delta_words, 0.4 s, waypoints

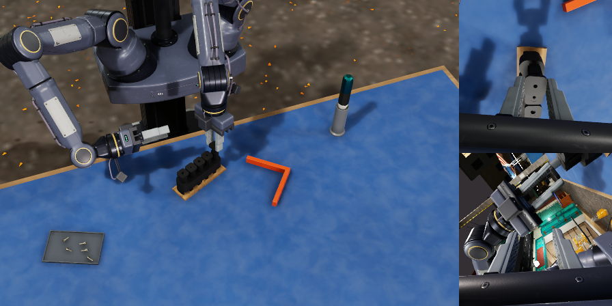R -163 1298 1144, 93 0 36, -18 87 47, 42. L -25 1361 1159, 1 99 -14, 69 -10 -72, 27. Base. Camera 1469, 1 77 64, 100 -1 0

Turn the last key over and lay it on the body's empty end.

R right 0 tipaway 0 L right 1 down 9 away 1 ccw 1 tipleft 1 close 26 B500500500
